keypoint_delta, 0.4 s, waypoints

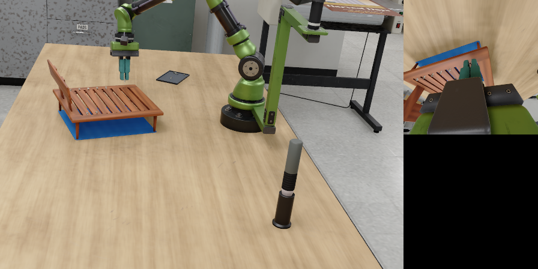R -217 637 1910, 6 98 -19, 96 0 29, 6. Camera 748, 4 40 92, 100 -10 0

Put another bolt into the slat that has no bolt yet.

R498510499506499499495499496
